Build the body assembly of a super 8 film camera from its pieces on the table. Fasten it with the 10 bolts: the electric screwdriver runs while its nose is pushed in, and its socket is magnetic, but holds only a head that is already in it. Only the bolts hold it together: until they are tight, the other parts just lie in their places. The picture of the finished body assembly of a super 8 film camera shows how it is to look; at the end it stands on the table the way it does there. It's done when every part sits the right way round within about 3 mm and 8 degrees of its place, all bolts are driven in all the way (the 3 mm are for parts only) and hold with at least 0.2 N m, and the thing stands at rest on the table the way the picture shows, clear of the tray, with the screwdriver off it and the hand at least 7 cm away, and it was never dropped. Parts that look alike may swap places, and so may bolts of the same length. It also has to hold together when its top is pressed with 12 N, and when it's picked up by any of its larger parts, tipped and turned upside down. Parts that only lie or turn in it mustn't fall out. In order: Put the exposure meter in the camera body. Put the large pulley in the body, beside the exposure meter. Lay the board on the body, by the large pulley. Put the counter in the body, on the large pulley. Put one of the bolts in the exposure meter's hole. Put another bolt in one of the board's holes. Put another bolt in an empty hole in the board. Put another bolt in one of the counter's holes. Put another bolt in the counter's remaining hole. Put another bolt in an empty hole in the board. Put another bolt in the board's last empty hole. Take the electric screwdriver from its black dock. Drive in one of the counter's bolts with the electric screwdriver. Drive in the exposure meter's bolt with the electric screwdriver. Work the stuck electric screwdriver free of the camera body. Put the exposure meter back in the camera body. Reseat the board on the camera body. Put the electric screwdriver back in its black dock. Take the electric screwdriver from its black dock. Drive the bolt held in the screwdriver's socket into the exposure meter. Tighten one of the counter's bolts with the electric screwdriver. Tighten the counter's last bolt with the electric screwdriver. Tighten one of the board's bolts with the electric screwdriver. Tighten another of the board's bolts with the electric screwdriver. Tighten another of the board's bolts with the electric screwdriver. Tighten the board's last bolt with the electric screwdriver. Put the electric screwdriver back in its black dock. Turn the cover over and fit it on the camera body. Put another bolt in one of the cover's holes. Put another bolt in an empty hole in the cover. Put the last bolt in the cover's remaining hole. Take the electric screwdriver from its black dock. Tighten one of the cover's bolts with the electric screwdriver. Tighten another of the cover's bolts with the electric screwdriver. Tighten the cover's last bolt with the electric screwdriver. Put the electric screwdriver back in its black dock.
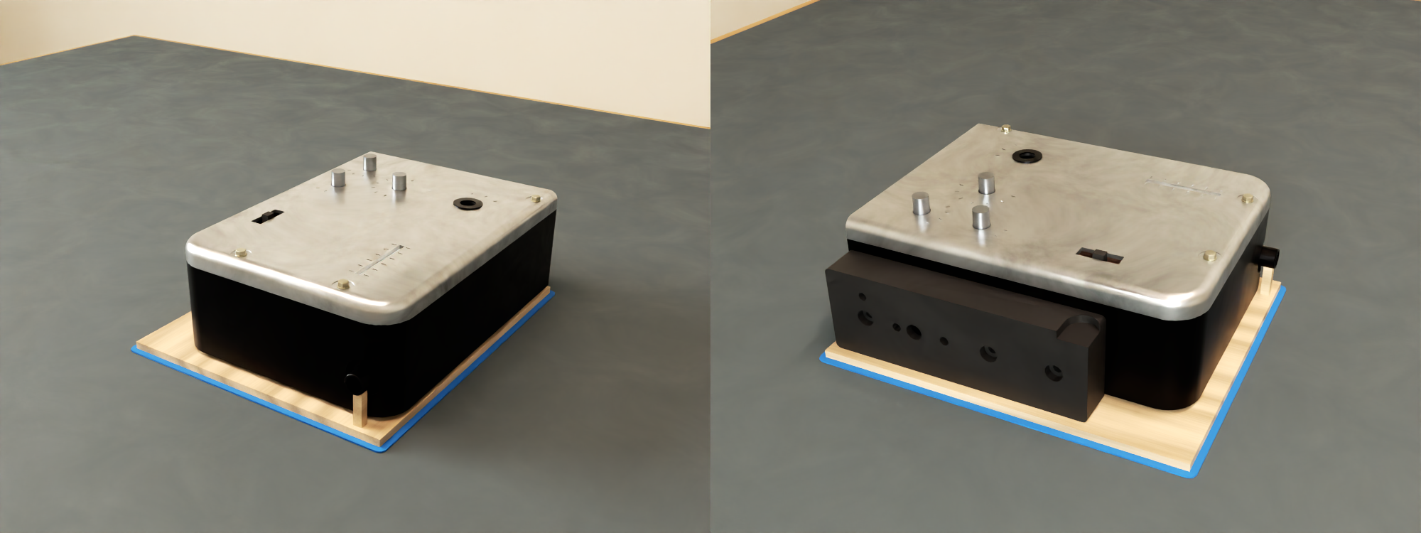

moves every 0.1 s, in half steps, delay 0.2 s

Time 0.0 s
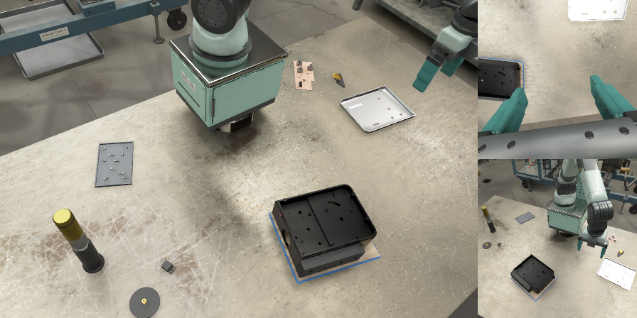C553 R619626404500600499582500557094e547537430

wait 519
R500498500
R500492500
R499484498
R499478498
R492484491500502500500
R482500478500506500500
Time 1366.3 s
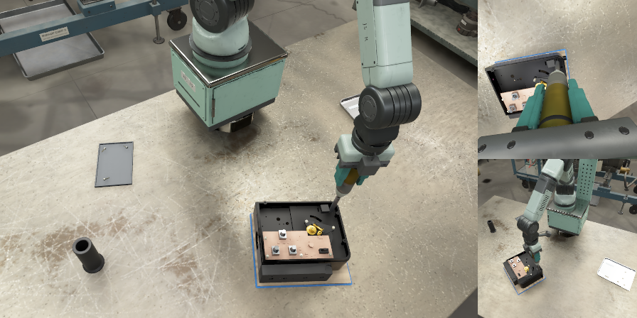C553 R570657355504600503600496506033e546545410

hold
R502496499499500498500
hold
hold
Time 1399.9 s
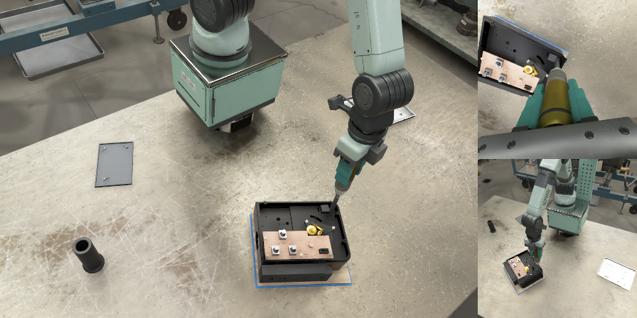C553 R570655357507600495576498565033e539540411

hold
hold
hold
hold
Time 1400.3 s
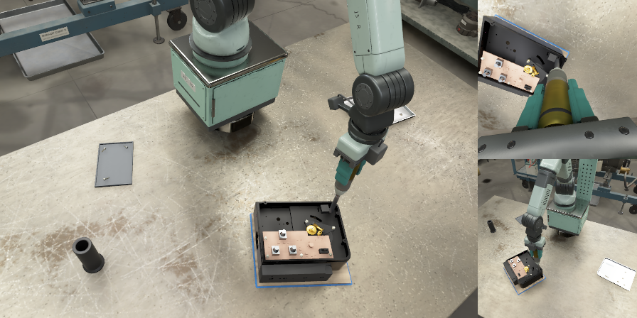C553 R570655357506600495576498565033e539540411

hold
hold
hold
hold
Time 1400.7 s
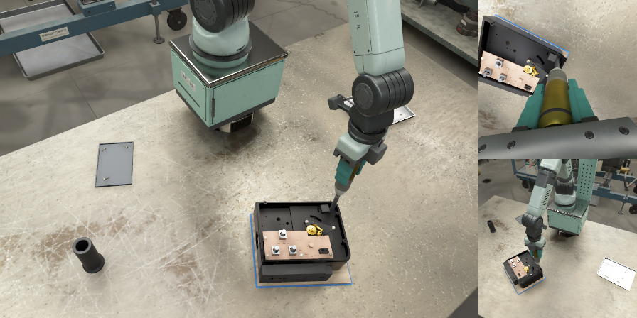C553 R570655357506600495576498564033e539540411

hold
hold
hold
hold
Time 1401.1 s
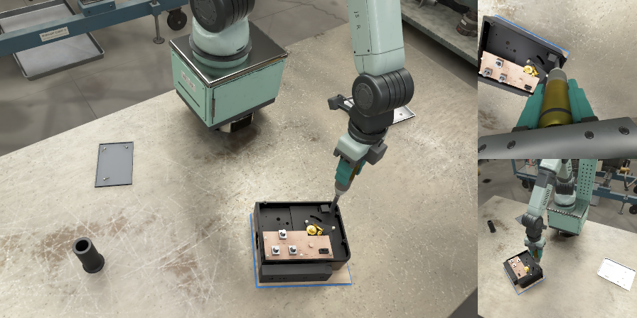C553 R570655357506600495576498565034e539540411

hold
R501500502
R502498499
hold
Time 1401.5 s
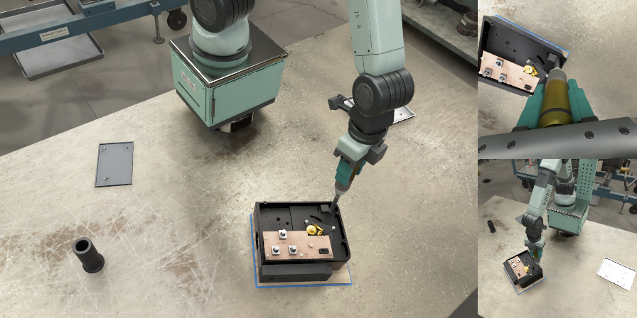C553 R570655357506600495576499565034e539540411

hold
hold
hold
R503498501499500498500
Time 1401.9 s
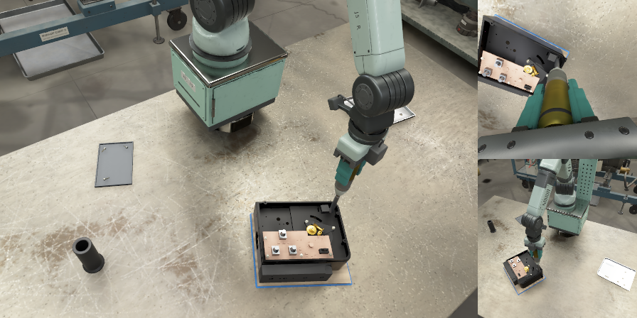C553 R570655357506600495576498565033e539540411

hold
R503498501500500500500
R502498499500500500500
hold
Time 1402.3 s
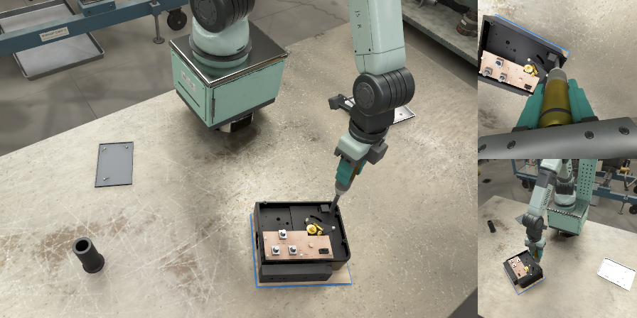C553 R571655357506600494576499565034e539540411

hold
hold
hold
R500498500
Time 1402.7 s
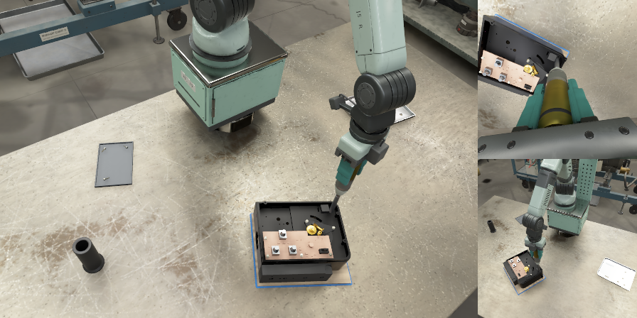C553 R571655357506600494576499565033e539540411

hold
hold
hold
hold
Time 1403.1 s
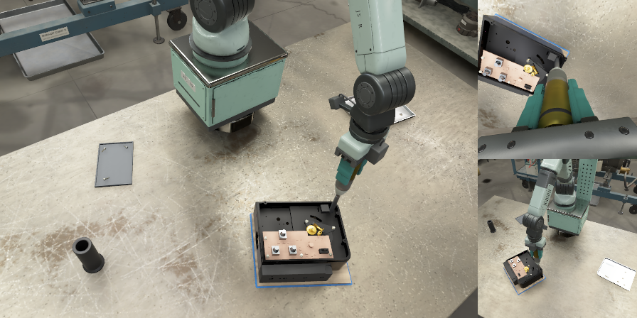C553 R571655357506600494576499565033e539540412

hold
hold
hold
hold
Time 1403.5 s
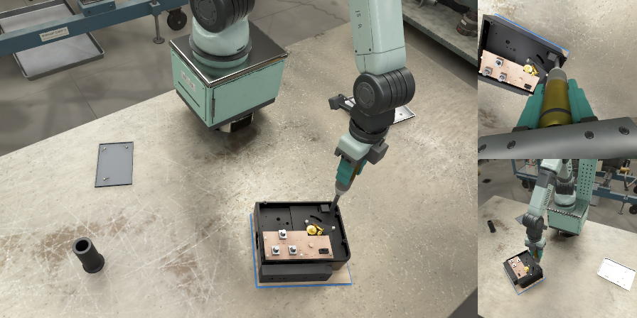C553 R571655357506600494576499565033e539540412

hold
hold
hold
hold
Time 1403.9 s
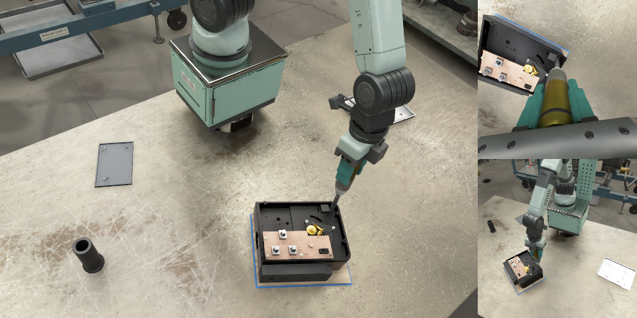C553 R571655357506600494576499565033e540540412

hold
hold
hold
hold
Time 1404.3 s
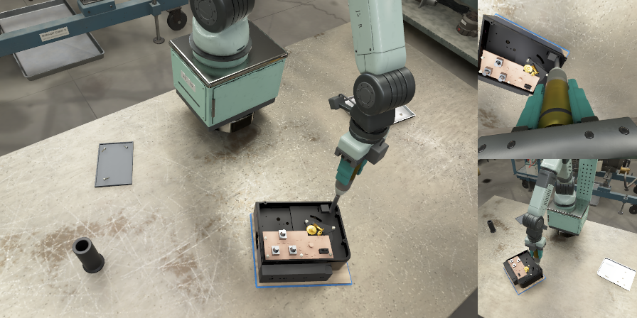C553 R571655357506600494576499565034e539540412

hold
hold
hold
hold
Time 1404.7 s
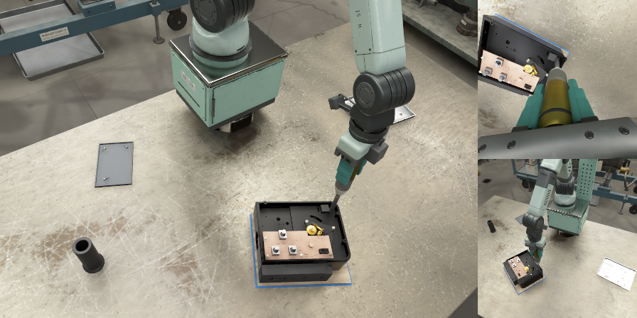C553 R571655357506600494576499565034e539540412

hold
hold
hold
hold
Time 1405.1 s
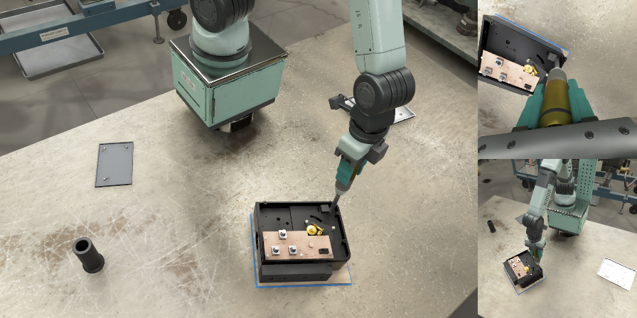C553 R571655357506600494576499565033e539540412

hold
hold
hold
hold
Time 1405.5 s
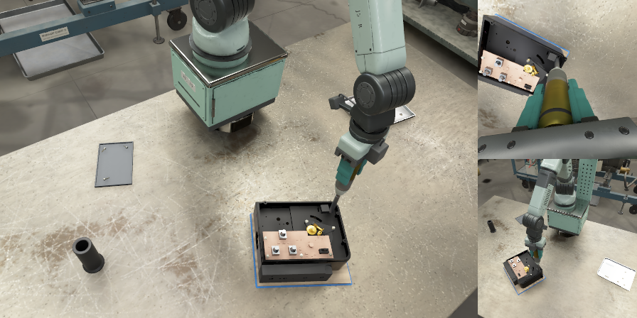C553 R571655357506600494576499565033e539540412

hold
hold
hold
hold
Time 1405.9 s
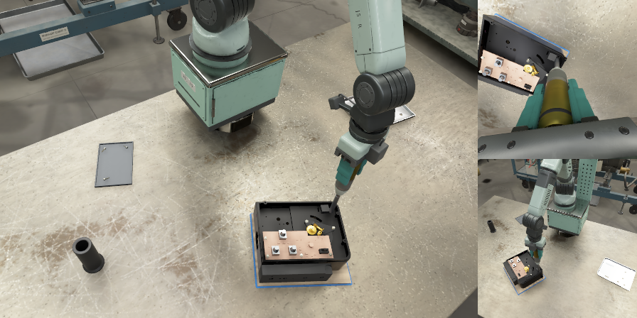C553 R571655357506600494576499565033e539540412

hold
hold
hold
hold
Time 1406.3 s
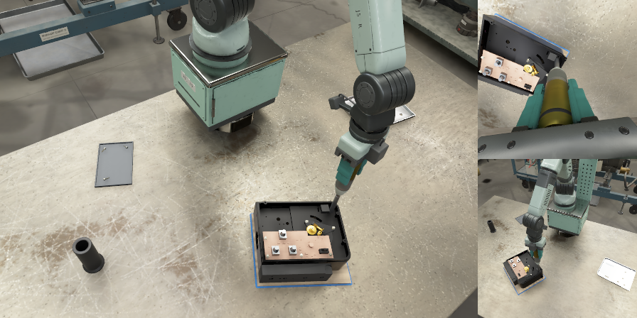C553 R571655357506600494576499565033e539540412

hold
hold
hold
hold
